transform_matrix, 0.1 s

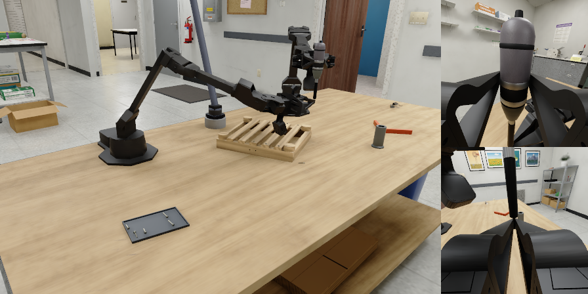R 504 33 211, 27 96 -9, 96 -27 0, 2. L 508 42 348, 73 -68 7, -68 -73 0, 35. Camera 1199 -961 512, -71 59 -37, 64 77 0
right matrix: 0.029 0.963 0.269 0.504 0.090 -0.271 0.959 0.033 0.996 -0.004 -0.094 0.211; gripper: 0.002
left matrix: -0.052 -0.684 0.728 0.508 0.053 -0.729 -0.682 0.042 0.997 0.003 0.074 0.348; gripper: 0.035

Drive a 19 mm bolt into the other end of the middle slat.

right matrix: 0.030 0.963 0.268 0.503 0.085 -0.269 0.959 0.033 0.996 -0.006 -0.090 0.212; gripper: 0.017
left matrix: -0.049 -0.684 0.728 0.508 0.050 -0.729 -0.682 0.041 0.998 0.003 0.070 0.346; gripper: 0.025
